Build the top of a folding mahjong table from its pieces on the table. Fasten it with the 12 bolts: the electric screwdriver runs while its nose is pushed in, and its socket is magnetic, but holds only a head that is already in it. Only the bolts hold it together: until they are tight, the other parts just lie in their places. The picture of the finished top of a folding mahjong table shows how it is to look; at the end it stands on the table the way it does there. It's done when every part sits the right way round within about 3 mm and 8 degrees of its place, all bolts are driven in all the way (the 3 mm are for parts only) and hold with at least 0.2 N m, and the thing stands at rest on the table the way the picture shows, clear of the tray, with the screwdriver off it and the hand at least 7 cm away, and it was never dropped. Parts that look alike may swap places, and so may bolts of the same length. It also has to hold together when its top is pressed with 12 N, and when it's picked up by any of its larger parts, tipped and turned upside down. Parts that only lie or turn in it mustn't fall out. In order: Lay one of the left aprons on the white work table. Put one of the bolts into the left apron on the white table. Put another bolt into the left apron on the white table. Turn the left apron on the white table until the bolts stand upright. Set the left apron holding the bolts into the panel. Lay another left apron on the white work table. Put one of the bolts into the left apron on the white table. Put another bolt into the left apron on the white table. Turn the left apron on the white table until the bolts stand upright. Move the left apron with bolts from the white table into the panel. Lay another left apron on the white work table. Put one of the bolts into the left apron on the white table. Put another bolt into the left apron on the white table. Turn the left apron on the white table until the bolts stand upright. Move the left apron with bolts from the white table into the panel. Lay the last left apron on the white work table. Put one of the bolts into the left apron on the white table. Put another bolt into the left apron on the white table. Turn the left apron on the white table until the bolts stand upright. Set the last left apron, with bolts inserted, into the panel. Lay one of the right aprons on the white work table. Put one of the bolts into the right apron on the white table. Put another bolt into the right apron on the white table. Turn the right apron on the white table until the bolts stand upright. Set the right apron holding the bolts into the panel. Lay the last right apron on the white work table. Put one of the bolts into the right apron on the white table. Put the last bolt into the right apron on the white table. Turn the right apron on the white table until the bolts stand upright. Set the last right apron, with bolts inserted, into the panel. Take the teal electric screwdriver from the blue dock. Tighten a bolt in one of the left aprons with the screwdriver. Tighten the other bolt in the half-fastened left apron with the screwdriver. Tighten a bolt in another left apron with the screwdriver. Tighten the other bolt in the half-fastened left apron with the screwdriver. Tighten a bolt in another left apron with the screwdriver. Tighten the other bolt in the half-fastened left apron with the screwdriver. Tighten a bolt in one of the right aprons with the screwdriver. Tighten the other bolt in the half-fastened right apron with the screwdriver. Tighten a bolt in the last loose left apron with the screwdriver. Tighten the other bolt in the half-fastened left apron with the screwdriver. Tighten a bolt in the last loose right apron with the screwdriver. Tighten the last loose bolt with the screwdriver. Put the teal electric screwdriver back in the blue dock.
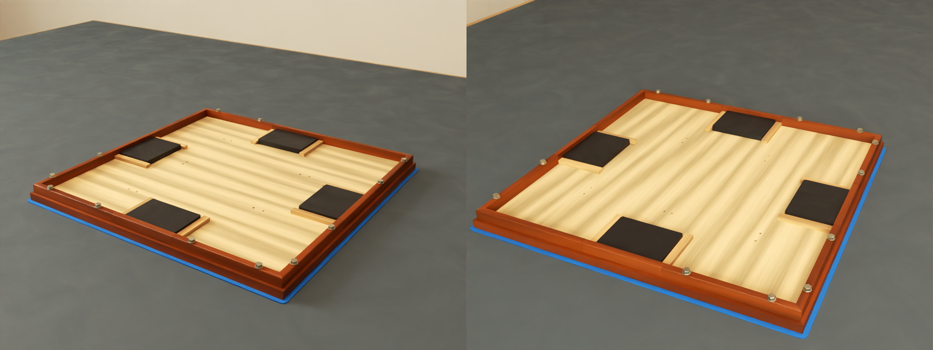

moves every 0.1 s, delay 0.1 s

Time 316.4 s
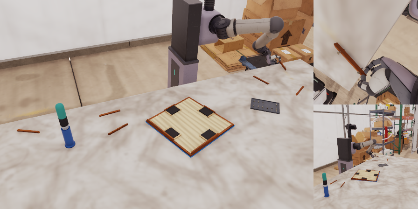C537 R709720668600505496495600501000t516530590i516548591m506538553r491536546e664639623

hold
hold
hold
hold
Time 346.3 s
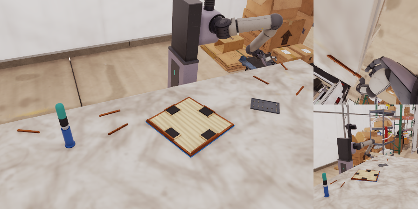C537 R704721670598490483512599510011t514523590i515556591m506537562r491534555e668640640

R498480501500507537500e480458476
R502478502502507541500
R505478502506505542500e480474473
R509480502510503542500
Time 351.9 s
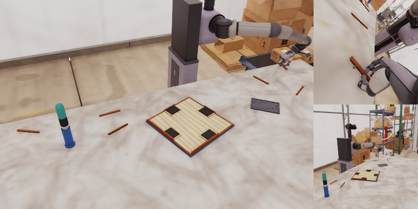C537 R711724657499600500400499495001t515530589i515549590m506537554r491535549e670653639

Rt500505498m500500499r500501499
Ri501495498
Rm500501498
Rr500500499
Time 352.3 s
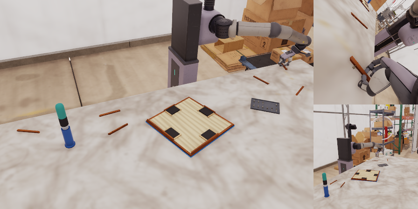C537 R710724657499600500400499495000t515530589i516549590m506537554r492536548e670653639

R500501500
hold
hold
hold
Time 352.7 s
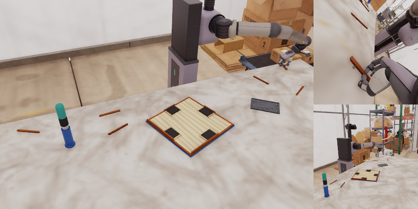C537 R711724657499600500400499495000t515531589i516549590m506538553r492536547e670653639

hold
hold
R500500500
R500498500
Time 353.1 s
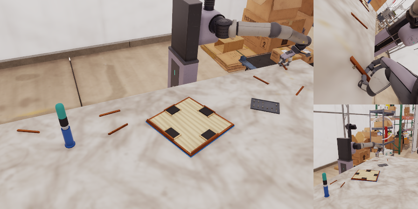C537 R711724657499600500400499495000t515531589i516549590m506538553r492536547e670653639

R500494500
R498491501
R494489502500498500500
R490492503500496500500i501494498
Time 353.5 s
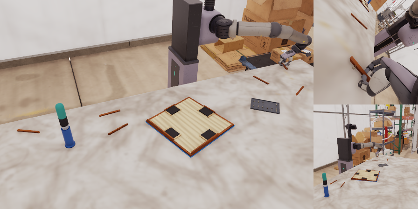C537 R711723657499600500400499495000t515531589i516549590m506538553r492536547e670652639

R488497503500495500500
R489502503500495500500t501505499
R493504502
R497504502
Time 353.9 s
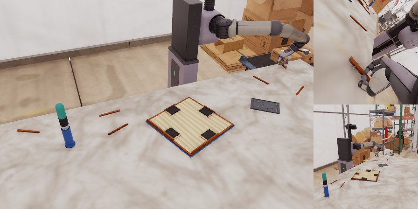C537 R707722658499600500401499490000t515530589i516548591m506538553r492536547e669649636

R499503501i501494497
R499502501
hold
Rt500503499i500497498
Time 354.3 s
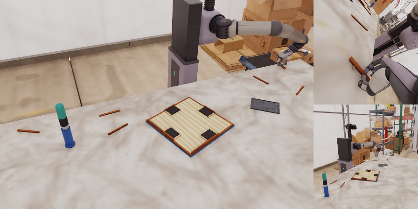C537 R707723658499600500401499488000t515530590i516548591m506538553r492536547e669649636

Rt500501500i500499500
Rt500499500i500501500
Rt500497500i500503500
hold
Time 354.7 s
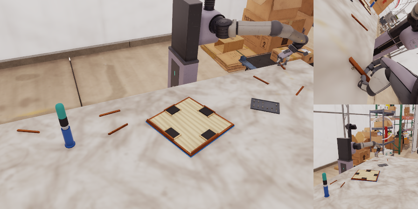C537 R707723658499600500401499488002t515529591i516549592m506538553r492536547e669649636

hold
Rm500499504r500499504
Rm500500505r500498505
Rt500496500i499504500m500500505r500498505
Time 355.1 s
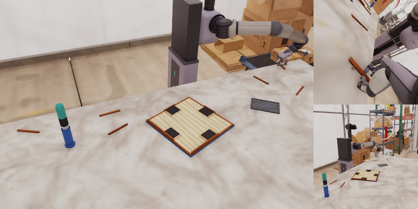C537 R707723658499600500401499488005t515527590i516552592m506538554r492535548e669649636

Rm499500505r500499504
Rr500500503
Rm500499503
R499498500
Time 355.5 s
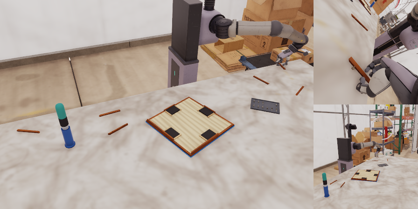C537 R707723658499600500401499488010t515524590i515555592m505537561r492534554e669649636

R499494501r500500501
R499490504
R498488513
R497490522
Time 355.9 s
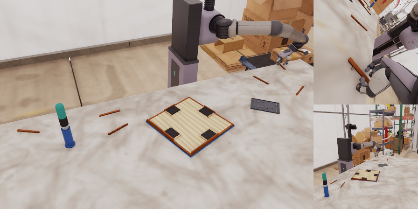C537 R707722659499600500401499488010t515524590i515556592m506537562r492534555e669648636

R495493530
R495496532
R495498530
R497499525
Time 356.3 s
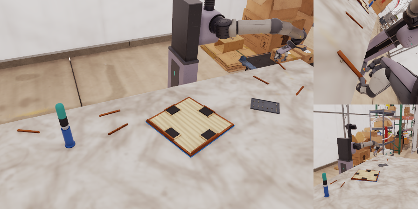C537 R705719669499600500401499488010t515524590i515556592m506537562r492534555e670647642

R498499518
R498499511
R498499505
hold
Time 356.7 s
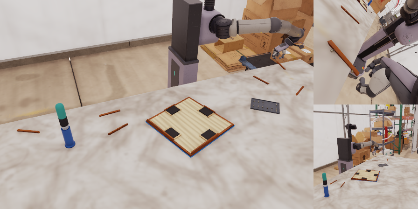C537 R705719674499600500401499488010t515524590i515556592m506537562r492534555e670648645

hold
hold
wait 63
R500501496
R501504491500501500500
